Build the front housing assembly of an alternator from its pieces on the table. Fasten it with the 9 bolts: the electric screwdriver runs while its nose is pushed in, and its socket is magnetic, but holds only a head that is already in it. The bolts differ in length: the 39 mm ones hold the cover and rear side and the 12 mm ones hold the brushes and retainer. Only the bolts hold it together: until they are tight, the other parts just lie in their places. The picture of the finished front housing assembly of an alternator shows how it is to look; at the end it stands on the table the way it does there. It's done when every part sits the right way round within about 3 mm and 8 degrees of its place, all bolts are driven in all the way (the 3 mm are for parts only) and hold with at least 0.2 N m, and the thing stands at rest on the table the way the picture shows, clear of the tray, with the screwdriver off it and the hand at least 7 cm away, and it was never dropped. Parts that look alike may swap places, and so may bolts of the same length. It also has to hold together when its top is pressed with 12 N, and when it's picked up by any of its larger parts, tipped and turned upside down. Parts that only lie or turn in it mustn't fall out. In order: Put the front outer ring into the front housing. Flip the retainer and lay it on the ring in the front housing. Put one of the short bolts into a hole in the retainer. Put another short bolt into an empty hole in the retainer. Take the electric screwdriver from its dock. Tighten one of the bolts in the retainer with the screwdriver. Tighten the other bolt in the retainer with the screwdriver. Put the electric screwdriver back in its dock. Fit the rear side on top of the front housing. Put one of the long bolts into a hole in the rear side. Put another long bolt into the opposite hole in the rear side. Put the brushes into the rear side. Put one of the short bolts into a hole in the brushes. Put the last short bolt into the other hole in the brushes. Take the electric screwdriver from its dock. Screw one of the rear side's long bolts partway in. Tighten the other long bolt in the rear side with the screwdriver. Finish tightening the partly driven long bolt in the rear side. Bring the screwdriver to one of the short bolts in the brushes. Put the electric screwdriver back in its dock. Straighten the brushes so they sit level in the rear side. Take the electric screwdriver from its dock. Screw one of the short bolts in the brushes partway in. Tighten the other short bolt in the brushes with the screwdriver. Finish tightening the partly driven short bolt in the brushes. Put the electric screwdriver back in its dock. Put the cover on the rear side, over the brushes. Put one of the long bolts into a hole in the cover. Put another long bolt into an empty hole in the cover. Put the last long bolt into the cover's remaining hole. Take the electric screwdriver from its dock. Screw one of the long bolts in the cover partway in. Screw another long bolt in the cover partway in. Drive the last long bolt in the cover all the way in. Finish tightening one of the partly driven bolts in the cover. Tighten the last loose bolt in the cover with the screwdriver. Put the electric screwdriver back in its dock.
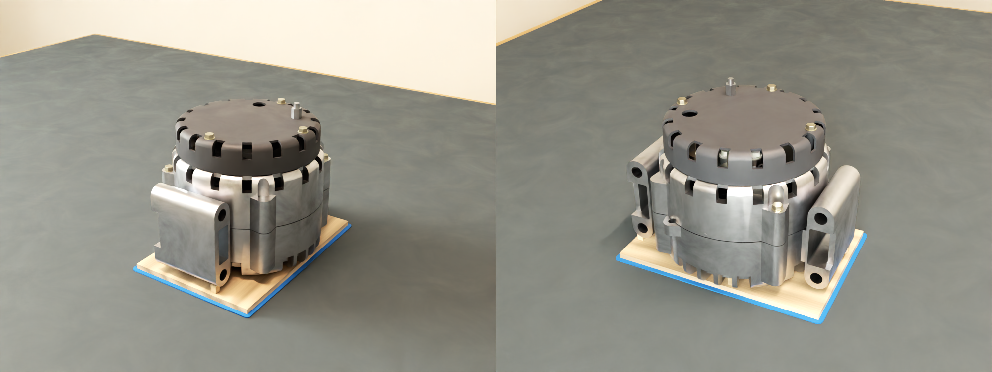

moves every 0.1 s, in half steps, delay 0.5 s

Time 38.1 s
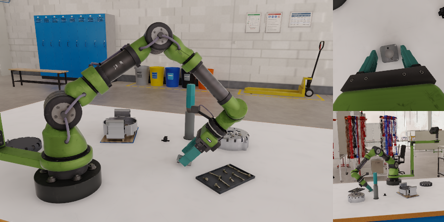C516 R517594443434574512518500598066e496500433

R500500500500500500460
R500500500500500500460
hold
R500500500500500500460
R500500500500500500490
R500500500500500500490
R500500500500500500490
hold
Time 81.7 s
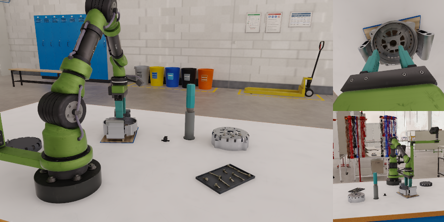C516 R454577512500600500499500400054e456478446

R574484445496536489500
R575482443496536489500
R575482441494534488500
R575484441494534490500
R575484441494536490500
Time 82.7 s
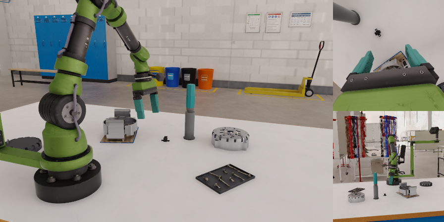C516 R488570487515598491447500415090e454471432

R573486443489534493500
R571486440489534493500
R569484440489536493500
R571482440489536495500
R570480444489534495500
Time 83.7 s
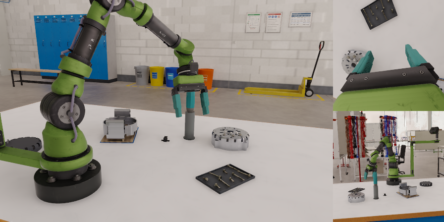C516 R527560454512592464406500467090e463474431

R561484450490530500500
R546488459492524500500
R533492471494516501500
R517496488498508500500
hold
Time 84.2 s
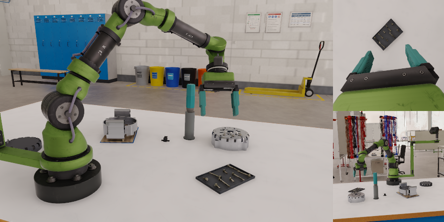C516 R545555438500588452400500500090e476482435

R500500500
hold
hold
hold
hold
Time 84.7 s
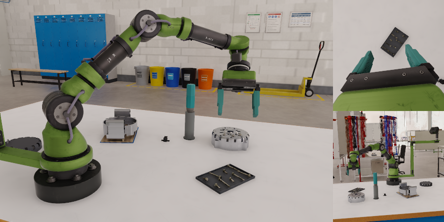C516 R555553431491585448401500517090e487491436

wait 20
R500502500498498500460
R498508498496494501460
R495518495491488502460
R492530492485480501460
R488536489484474500460
R488540489482472500500
R490544490480470499500
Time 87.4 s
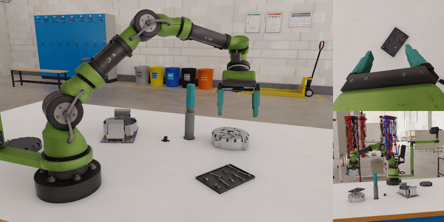C516 R555553431492585448401501516090e487491436

R490544490480470497500
R490542490480470497500e488496508
R492542490481470496500
R494544492481470496500
R493544494481472494500
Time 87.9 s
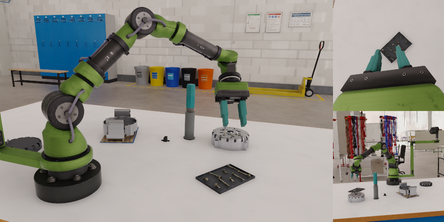C516 R552561428502577436400500497035e483489439

R491544494483472492500
R491542494485472493500
R493540494485474493500
R495530495489480493500
R497520497493486496500
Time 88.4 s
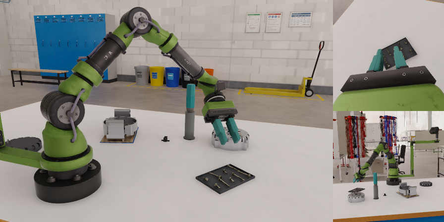C516 R550573426525563427405500468032e480489443

R498510500
R498502500498498500500
hold
hold
hold
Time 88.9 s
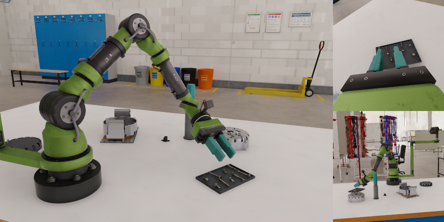C516 R548584424546550427415500447032e478493450

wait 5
R500502500500500500482
R500514498
R500528498
R500530498
R500524500
R500520500
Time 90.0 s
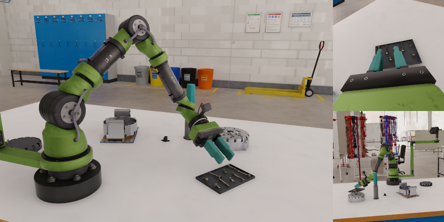C516 R548585424549549428417500444032e478493451

R502516500
R502512500
R500508500
R500504500
R500504500500500500500
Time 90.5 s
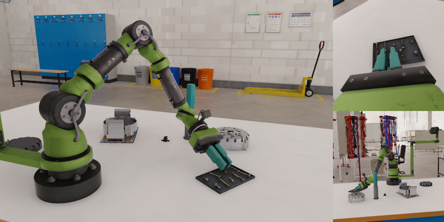C516 R548591424549549428417500444014e480497453

R500504500500500500486
hold
R498504500
hold
hold
hold
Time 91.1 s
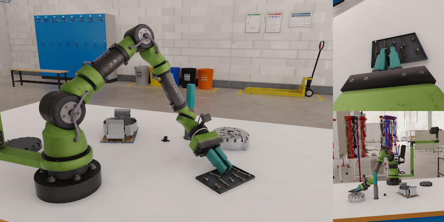C516 R548593424549548427417500444014e481499454

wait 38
R500502500
R497488503
R492470508503500503500
R481456522507502504500
R469454538511504507500
R456454556516506510500
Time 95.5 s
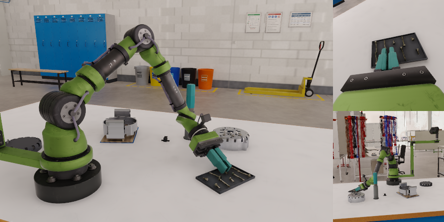C516 R548593424549548427417500444009e481500454

R448454568520508513500
R438458574521510515500
R429466576523510516500
R427470576524510514500
R426472571526510514500
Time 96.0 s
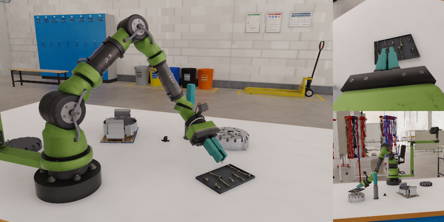C516 R544585428547553430417501445009e476492450

R422476570526510514500
R420480570526510514500
R418484572526510512500
R414484571528510513500
R415486569528510513500
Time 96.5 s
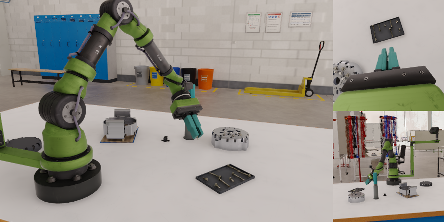C516 R527575448534572439412501452009e466481444

R415490565528510513500
R412494562528510511500
R410494560528510511500
R409496557528510511500
R407500557530510511500
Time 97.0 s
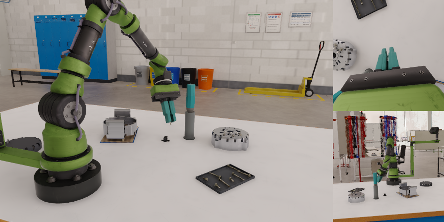C516 R504569467520588457408501460009e458475438

R406506552530510511500
R406510550531510509500
R409518547529510509500
R414524542527508506500
R434526530521506505500
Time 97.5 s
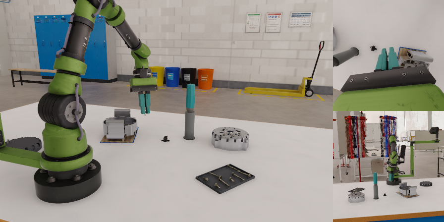C516 R480567484507598481405501469009e451471433

R457524519514504503500
R477518511508502502500
hold
hold
hold
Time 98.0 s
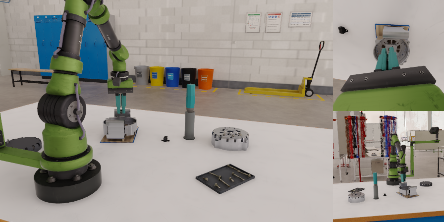C516 R455571497499600508403501478009e445469430

hold
hold
hold
R500510500
R500524500
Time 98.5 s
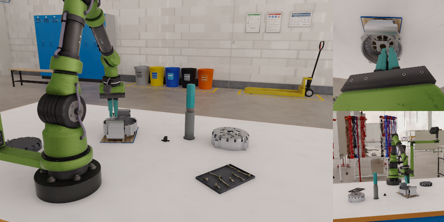C516 R449574500498599515402501480009e445470431

R500534500
R500540498
R501538496
R500532498
R500520500
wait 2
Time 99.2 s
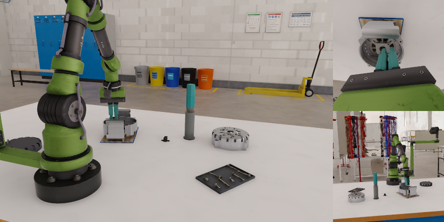C516 R449580500498599515402501479009e446471434

R500500500
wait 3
R500506500
R502514502
R502516500
R500510500
R498506500
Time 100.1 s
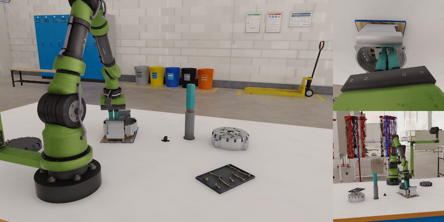C516 R449586500498599515402501480009e447473438

R500504500
R500506498
R500508500
R500506500
R500504500
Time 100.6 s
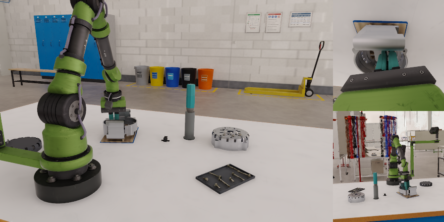C516 R449589500497599515402501479009e448474440

R500504500
hold
hold
hold
hold
hold
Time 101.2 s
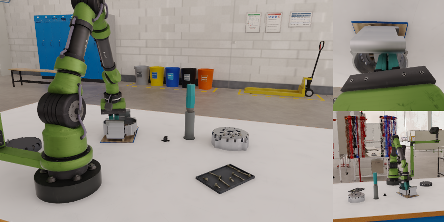C516 R449590500497599515402501480009e448474441

R500498500
R500496500
R500496500
hold
R502498500
R502500500
R500502502
R500504500
R500506500
R500506500
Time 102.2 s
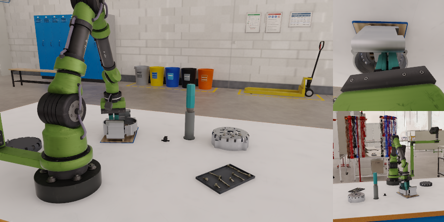C516 R449590500498599515402501479009e448474441

hold
hold
hold
hold
hold
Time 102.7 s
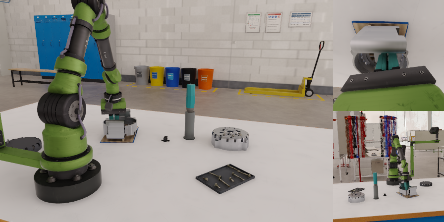C516 R449590500498599515402501479009e448474441

R500504500
R500506500
hold
hold
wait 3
R500500500500500502515
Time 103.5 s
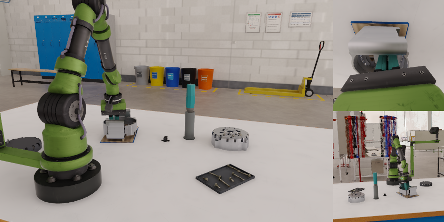C516 R449591500498599515402501479009e448475442

R500500500500500502506
R500500500500500500500
hold
R500492500
R500476500
R500464500498500500526
R500458500492500498500
R498462502482500496500
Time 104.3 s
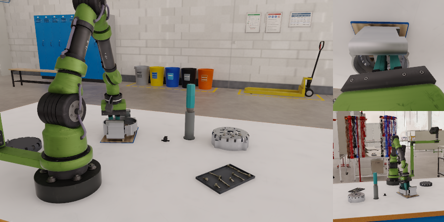C516 R449591500497599514402500479015e449475442

R497468503473500494500
R500476502469500493500
R502478500468500495500
R500480500472500496500
R500486500479500495500
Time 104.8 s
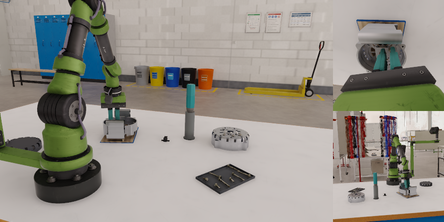C516 R449583500498599510402500480021e447473438

R500492500486500497500
hold
hold
hold
hold
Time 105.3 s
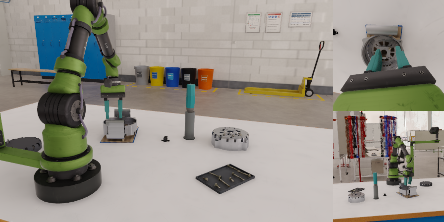C516 R449577501503599484402500479041e445476445

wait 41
R502488498500500500492
R508466494498500500500
R523452481494498499500
R547450457488494497500
R565460439482492496500
R578476430481492496500
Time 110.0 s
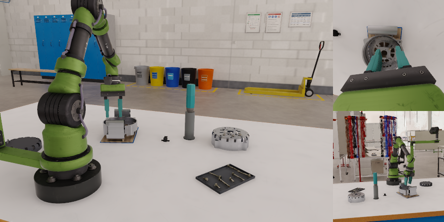C516 R449576500504598480402500480041e445477447

R585490425479492495500
R585496425479490493500
R585496425479490493500
R585498425479492493500
R585498425479492493500
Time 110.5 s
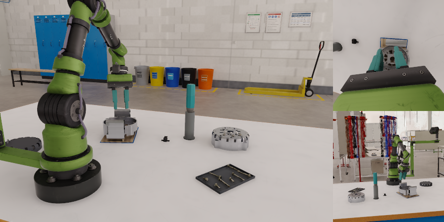C516 R461565490508595471403500475033e446473440

R584500427481490492500
R584500429481490492500
R582498427479490491500
R583496425479490491500
R583498425481490492500
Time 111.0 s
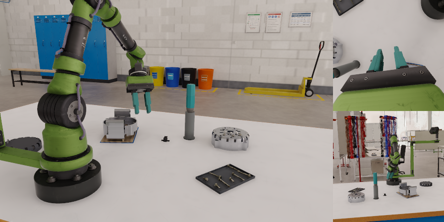C516 R484564470516588454405500467033e449472435

R585498425482490490500e526504496
R587498425480490489500
R586498427482490490500
R584496427482490490500
R584498429482490490500
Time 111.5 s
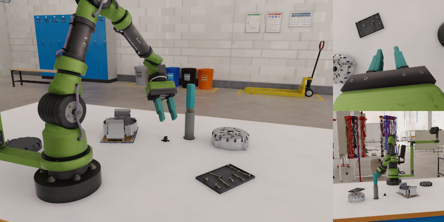C516 R507563449526577441409500459033e453472434

R585504431482490488500
R583518435484490488500
R575540441484492488500
R562562455488492491500
R536580475
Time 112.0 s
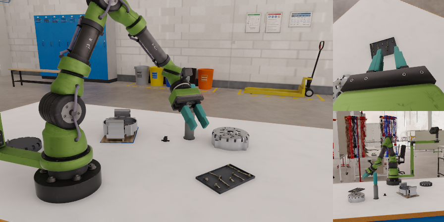C516 R530562429538562432413500451033e460474434

R516582491498498498500
R504566499
R500542502
R500520502
hold
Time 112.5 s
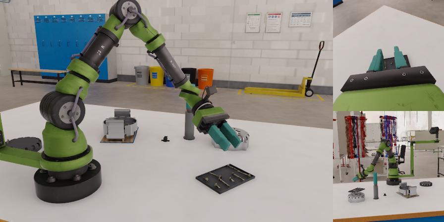C516 R549573413548549427417499445033e473483440

hold
hold
hold
hold
hold
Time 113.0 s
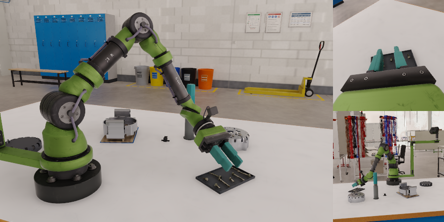C516 R551585413549548427417500444033e481492446

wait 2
R500500500500500500482
R498514500e509508498
R498532500
R498536498
R500530498
R500520500
R498514500
R500508500
R500504500
R500502500500502500500
